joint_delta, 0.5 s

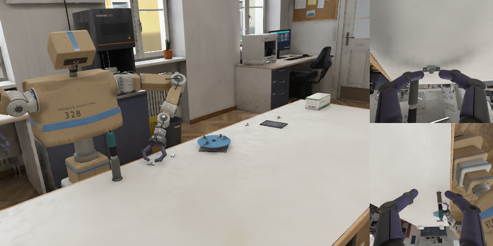R joints 161 62 -140 96 -83 48 -45, 350 -398 276, 10 43 -90, -97 25 1, 56, tips 0 -36 146, 0 36 146. L joints 84 65 -121 124 -11 -10 -24, 357 187 14, 34 -64 -69, 89 46 0, 27, tips 0 22 130, 0 -22 131. Torso joints 411. Base. Camera 1517 -545 643, -73 61 -31, 65 75 -7

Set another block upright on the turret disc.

R500500500500500500500501i500500500 L483481502482515500497501t500500500i500500500
